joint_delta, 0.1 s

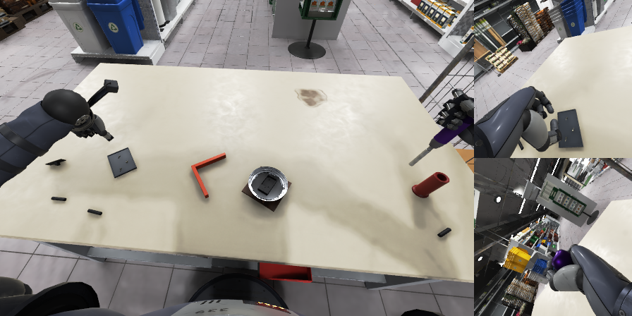R joints -11 56 25 97 139 -39 24, 522 -427 1085, 38 91 17, 93 -37 -6, 0, tips 34 60 105, 20 36 73, 5 35 72, -9 32 64, -22 31 61. L joints 33 66 -31 113 34 -91 88, 526 435 912, 14 -6 -99, -57 -82 -3, 5, tips 18 -32 107, 18 -61 108, 6 -43 74, -10 -40 66, -21 -39 60. Torso joints 656. Base. Camera 125 5 1359, 60 4 -80, 7 -100 0

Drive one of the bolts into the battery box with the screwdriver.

R536475442545507529519500t500512493i502508479m501505478r500511487l499510487 L475465474448438496611495t501490494i503514492m500500497r500500497l500500497 B500500500
